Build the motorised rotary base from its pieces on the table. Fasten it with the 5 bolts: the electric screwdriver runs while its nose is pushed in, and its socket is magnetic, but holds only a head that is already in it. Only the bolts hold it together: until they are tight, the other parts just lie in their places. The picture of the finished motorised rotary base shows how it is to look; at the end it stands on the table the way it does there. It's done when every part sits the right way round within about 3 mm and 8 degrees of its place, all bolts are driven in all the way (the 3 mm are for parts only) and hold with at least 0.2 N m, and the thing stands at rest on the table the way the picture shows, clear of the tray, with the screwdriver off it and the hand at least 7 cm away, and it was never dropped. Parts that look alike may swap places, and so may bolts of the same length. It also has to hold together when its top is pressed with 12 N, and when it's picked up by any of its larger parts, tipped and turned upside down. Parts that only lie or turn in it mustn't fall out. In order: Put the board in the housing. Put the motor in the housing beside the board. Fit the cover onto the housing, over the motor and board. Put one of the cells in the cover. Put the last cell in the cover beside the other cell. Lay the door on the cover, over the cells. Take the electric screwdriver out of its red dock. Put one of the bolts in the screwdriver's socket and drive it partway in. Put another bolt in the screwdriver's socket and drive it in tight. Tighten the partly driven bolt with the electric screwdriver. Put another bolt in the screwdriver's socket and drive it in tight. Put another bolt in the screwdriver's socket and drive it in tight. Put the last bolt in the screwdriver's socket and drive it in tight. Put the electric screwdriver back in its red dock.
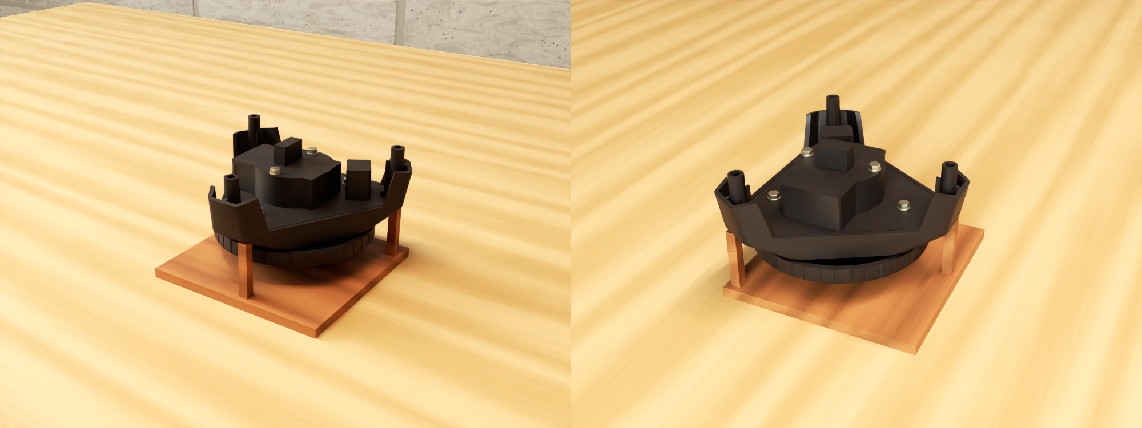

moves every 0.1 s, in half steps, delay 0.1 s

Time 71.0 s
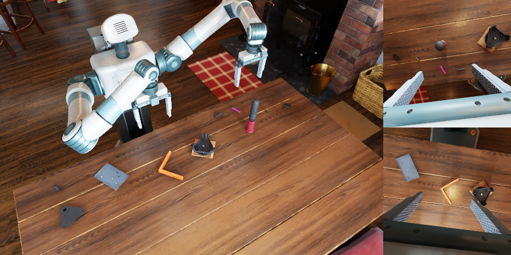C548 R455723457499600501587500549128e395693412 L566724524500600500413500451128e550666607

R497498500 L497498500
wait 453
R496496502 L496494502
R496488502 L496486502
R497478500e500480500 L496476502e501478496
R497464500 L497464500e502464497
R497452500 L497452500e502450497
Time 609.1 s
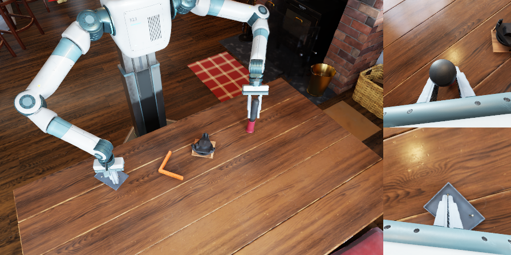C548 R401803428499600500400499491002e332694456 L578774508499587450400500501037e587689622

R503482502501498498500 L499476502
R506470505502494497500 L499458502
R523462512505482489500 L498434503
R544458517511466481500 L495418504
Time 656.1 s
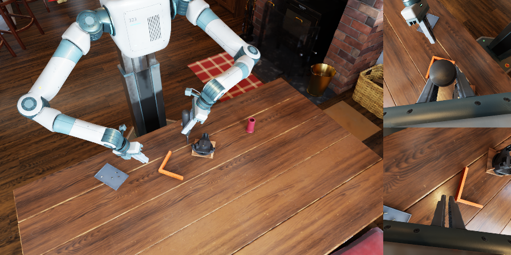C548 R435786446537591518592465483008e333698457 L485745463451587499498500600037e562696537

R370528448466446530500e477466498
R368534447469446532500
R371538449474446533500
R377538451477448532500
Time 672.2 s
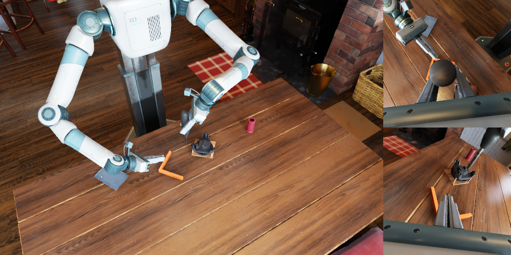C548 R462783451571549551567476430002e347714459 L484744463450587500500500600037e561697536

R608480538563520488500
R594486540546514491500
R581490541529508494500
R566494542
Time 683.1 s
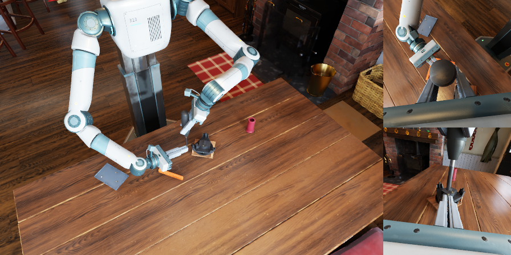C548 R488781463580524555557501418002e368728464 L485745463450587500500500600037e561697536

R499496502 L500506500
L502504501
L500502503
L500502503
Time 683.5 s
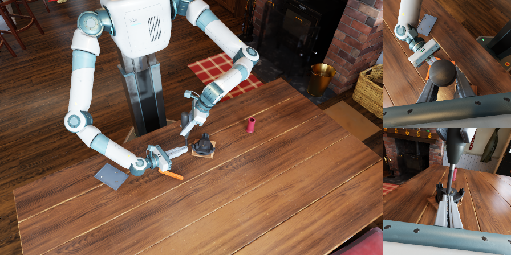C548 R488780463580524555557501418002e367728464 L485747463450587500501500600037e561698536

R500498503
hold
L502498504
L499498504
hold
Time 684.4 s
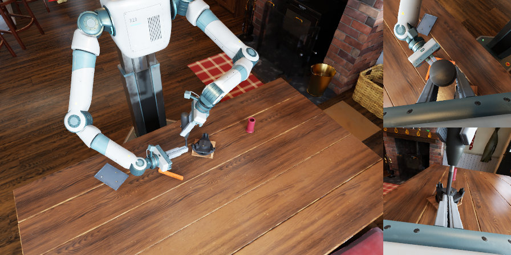C548 R488781463580524555557501418002e368728464 L484748463450587500500500600037e561698536

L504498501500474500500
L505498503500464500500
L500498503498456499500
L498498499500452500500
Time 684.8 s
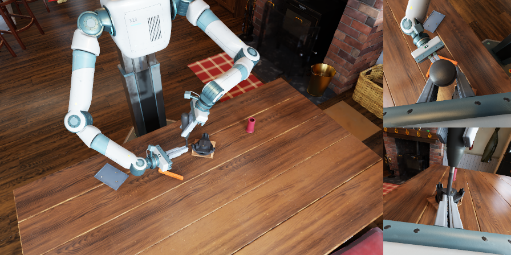C548 R489781463580524555557501418002e368728464 L485748462451587492485500599037e562700538

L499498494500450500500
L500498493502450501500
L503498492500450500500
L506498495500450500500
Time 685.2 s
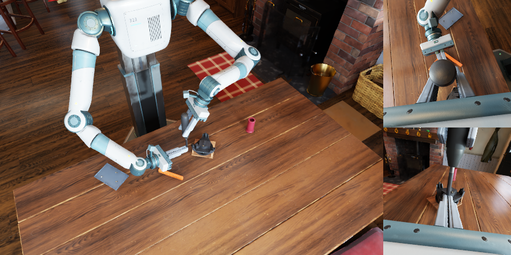C548 R488781463580524555557501418002e368728464 L485748461455587479458500591037e564702543

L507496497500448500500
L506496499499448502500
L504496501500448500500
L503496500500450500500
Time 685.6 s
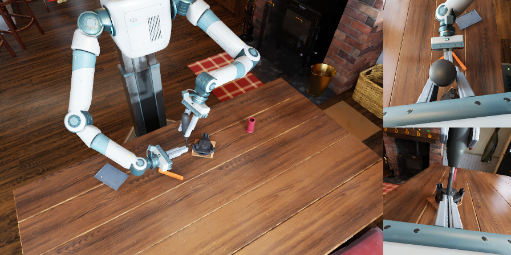C548 R489781463580524555557501418001e368728464 L486748460463587467433500575037e565705545

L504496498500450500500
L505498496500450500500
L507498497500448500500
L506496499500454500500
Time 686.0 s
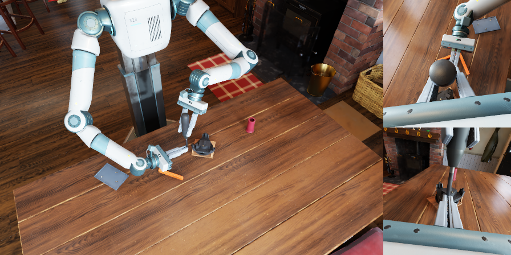C548 R488781463580524555557501418002e368728464 L487748459474587458415500553037e563708546

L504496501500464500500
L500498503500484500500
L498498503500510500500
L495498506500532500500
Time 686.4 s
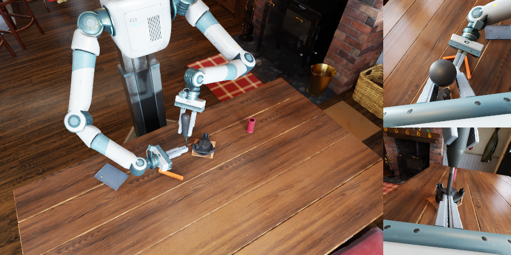C548 R488781463580524555557501418001e368728464 L487748459482587454407500537037e560711545

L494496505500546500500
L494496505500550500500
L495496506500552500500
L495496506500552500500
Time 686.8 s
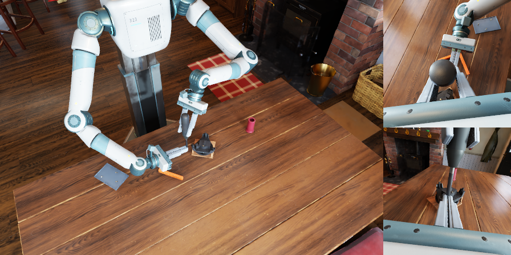C548 R488781463580524555557501418002e368728464 L486749459471587460419500558037e563708546

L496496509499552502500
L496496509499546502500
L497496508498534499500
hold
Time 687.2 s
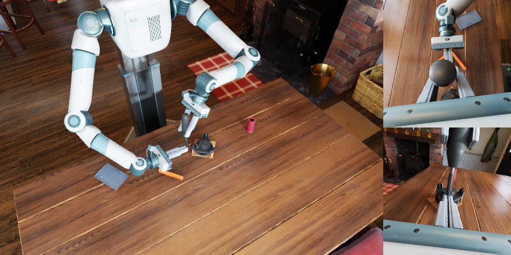C548 R488781463580524555557501418001e368728464 L486749460461587469438500579037e565705546

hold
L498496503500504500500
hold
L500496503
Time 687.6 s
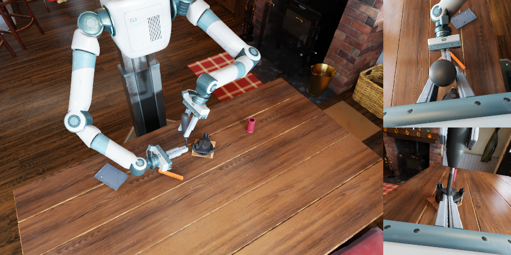C548 R488781463580524555557501418001e368728464 L485749460460587472443500582037e565704545

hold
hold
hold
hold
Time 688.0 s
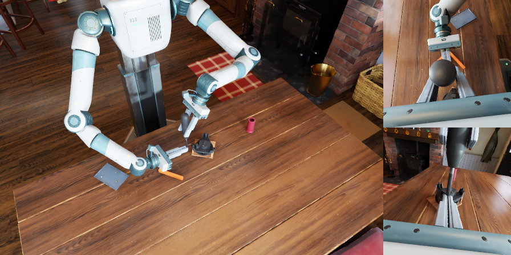C548 R488781463580524555557501418001e368728464 L485749460459587472443500582037e565704545

hold
hold
hold
hold
hold
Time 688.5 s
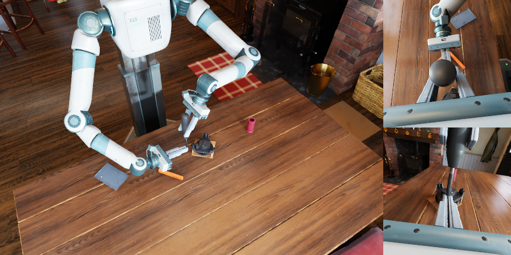C548 R488781463580524555557501418001e368728464 L485749460459587472443500582037e565704545

hold
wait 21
R500498503500500500514
R500498503500500500508
hold
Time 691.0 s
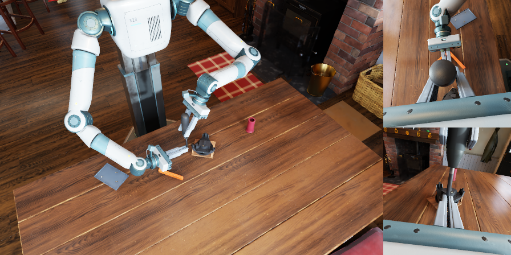C548 R488781463580524555557501418015e368728464 L485749460459587472443500582037e565704545

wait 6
L500492503
L504490505
L509488511
L524488522
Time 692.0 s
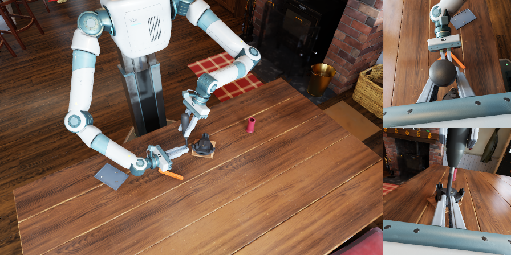C548 R489781463580524555557501418009e368728464 L485748460459587472443500582037e565703545

L547492541e536488546
L567498558
L582502571
L585508573
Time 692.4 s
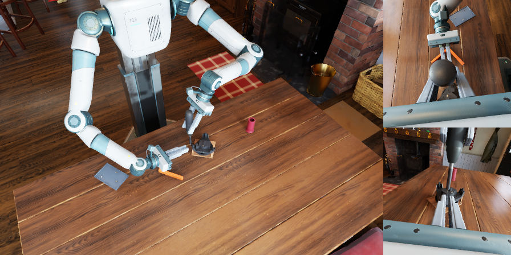C548 R488781463580523555557501418009e368728464 L492748465460587471443501582037e570702551

L580512567
L565516557
L545524540
L527528524
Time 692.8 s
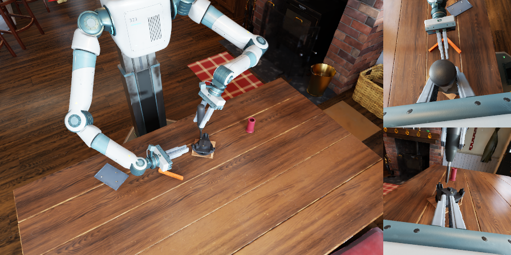C548 R489781463580524555557501418009e368728464 L505750476459587471443500582037e578701566

L512526511
L505520506
L500512503
L500506503
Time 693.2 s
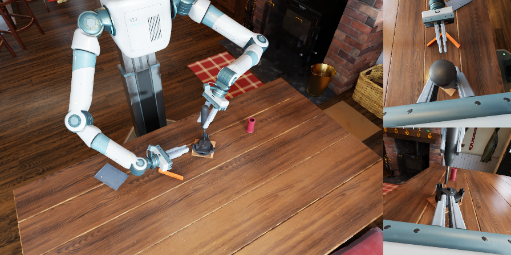C548 R489781463580524555557501418009e368728464 L508755479459587472443500582037e579702570

hold
hold
hold
hold
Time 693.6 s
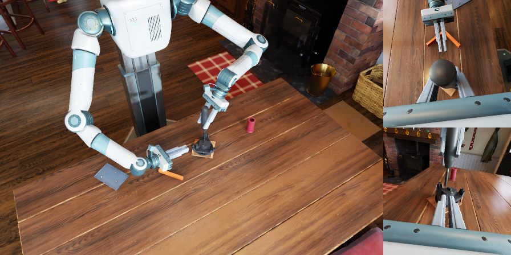C548 R489781463580524555557501418009e368728464 L508756479459587472443500582037e579703571

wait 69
L498496503
L498498503
L498500503
L496500502
L497502500
hold
L499500502
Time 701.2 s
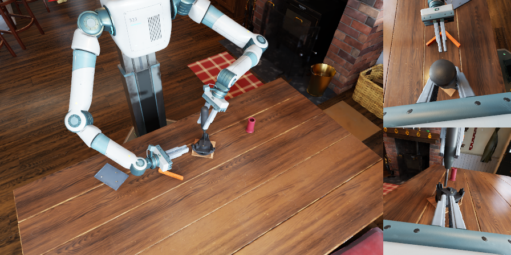C548 R489781463580524555557501418009e368728464 L508757479459587472443500582037e578703571

hold
L500498503
hold
hold
L500496503
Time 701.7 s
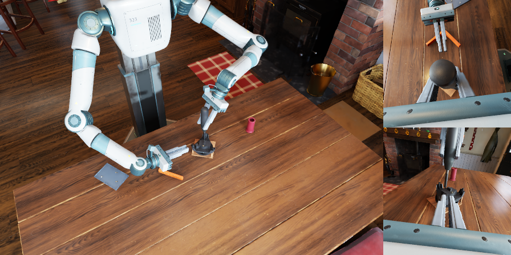C548 R489781463580524555557501418009e368728464 L508757479459587472443500582037e578704571

L500498503
hold
L500500503
L498500503
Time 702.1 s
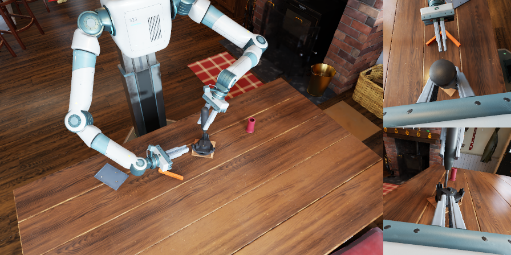C548 R489781463580524555557501418009e368728464 L508757479459587472443500582037e578704571

L498500503
L498500503
L499500502
L499502502
hold
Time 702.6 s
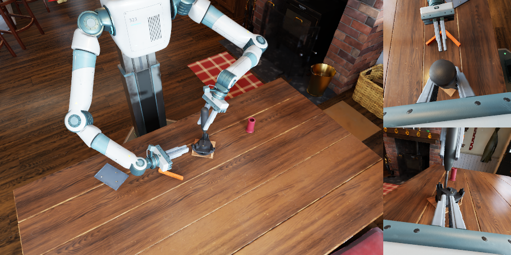C548 R489781463580524555557501418009e368728464 L508758479460587472443500582037e578704571

hold
L499496502
hold
hold
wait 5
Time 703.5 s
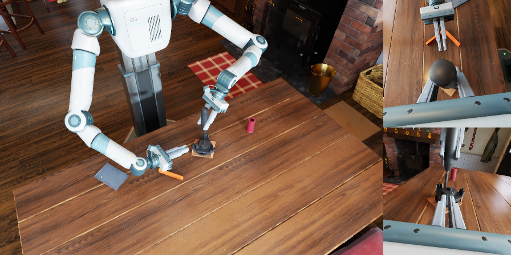C548 R489781463580524555557501418009e368728464 L508758479459587472443500582037e578704571

hold
hold
hold
hold
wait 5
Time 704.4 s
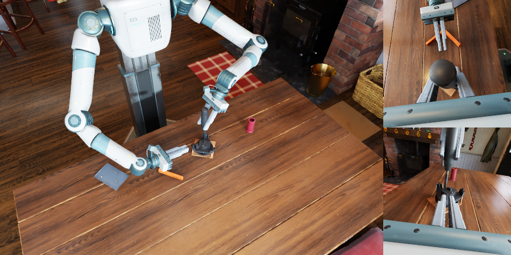C548 R489781463580524555557501418009e368728464 L508758479459587472443500582037e578704571

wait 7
R499498502500500500491
R501498506499502502500
R504496508498508506500
R510492517496518512500
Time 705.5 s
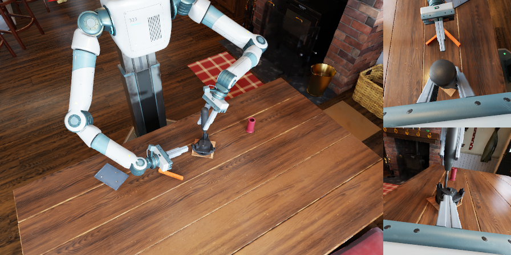C548 R489781463580524555556501417000e368728464 L508758479459587472443500582037e578704571

R517488527493528517500
R522484535492538519500 L500498503
R524482539492544519500 L500500503
R524478539493546517500
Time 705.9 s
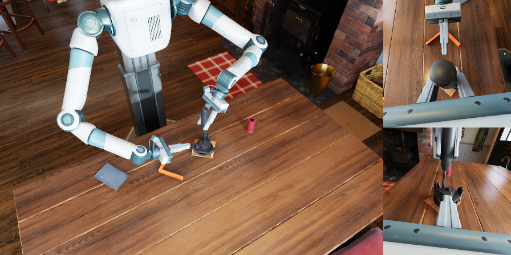C548 R492780467585534541543503410000e361725463 L508758479459587472443500582037e578704571

R521478532495538511500 L500502503
R519478528497530505500 L499504502
R515482523499524502500
R515484520499522502500 L499504502
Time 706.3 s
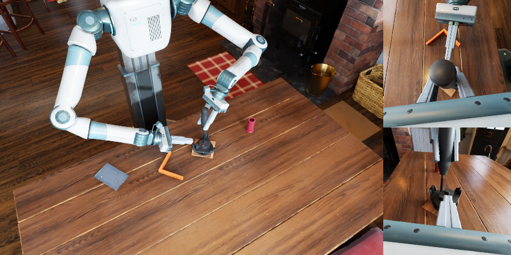C548 R496777472589541521523502403000e359714455 L508758479459587472443500582037e578704571

R516492516499520502500
R527500514498520503500e583448463 L500506503
R541508512498516503500 L498506503
R555514510 L498506503
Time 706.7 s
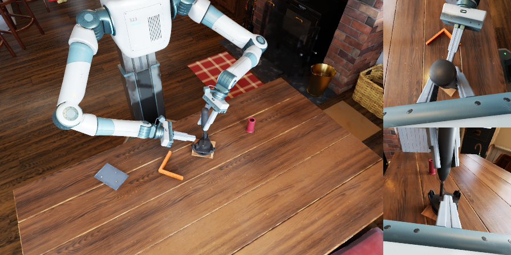C548 R500776475590542511511501401000e370701446 L508759479459587472443500582037e578704571

R559520508499506502500
R560522506 L499504502
R550520506
R538516505
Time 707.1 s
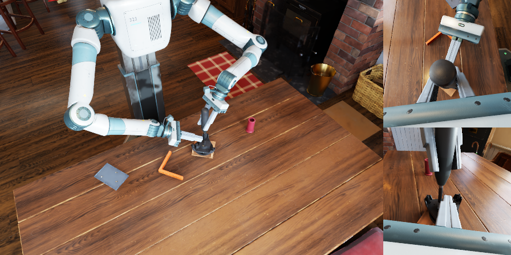C548 R508779476590543507508501400000e382702446 L508759479459587471443501582037e578704571

R524512505 L498504503
R513508502
R504506501
R500504500
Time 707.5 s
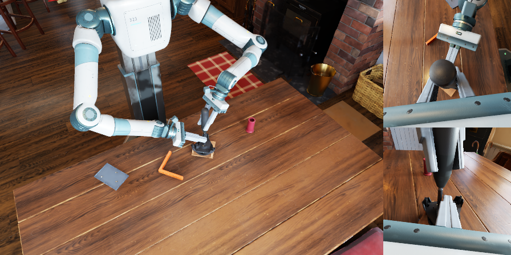C548 R513782476590543507508500400000e387704447 L508759479459587471443501582037e578704571

R499502502 L497504500
R499502502
L499504502
R499504502
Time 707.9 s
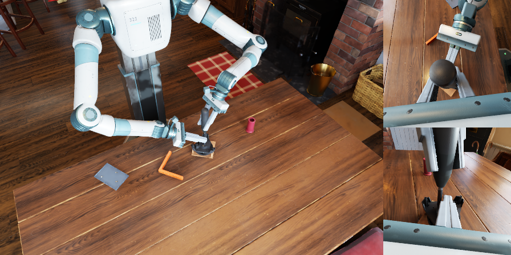C548 R513782476590542507508500400000e387705447 L508759479459587472443500582037e578704571

L499504504
R497504500 L498504503
hold
R497506500
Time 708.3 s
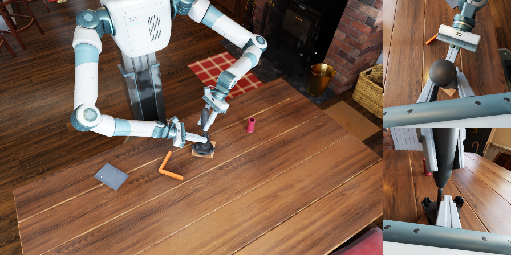C548 R514782476590542507508500400000e387706447 L508759479459587471443501582037e578704572

R496506502
hold
R496506502
hold
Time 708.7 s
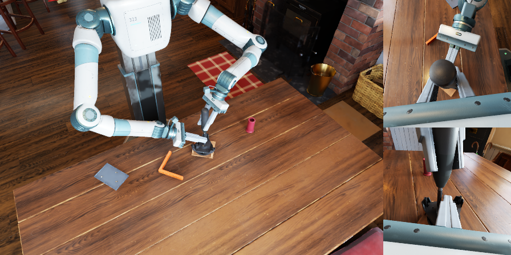C548 R513782476591542507508500400000e386706448 L508759479459587471443501582037e578705572

hold
hold
hold
L499504502
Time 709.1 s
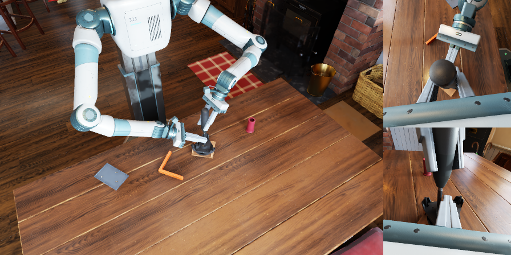C548 R513782476591542507508500400000e386706448 L508759479459587471443501582037e578705572

hold
hold
hold
hold
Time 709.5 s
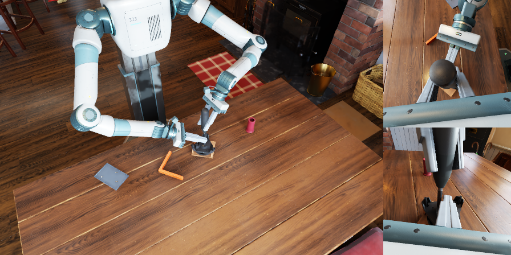C548 R513782476591542507508500400000e386706448 L508760479459587471443501582037e578705572

L498504503
hold
hold
hold
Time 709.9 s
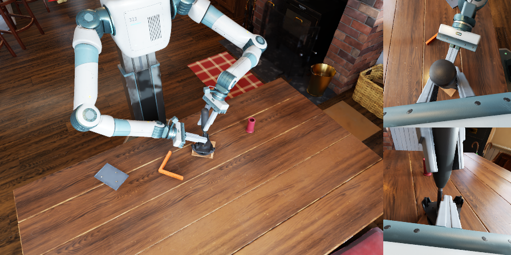C548 R513782476591542507508500400000e386706448 L508760479459587471443501582037e578705572

hold
hold
hold
L496504502
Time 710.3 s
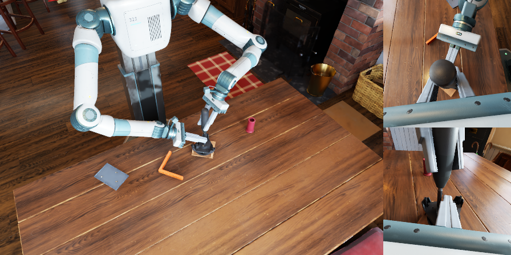C548 R513782476591542507508500400000e386706448 L508760479459587471443501582037e578705572

hold
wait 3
L499504502
hold
hold
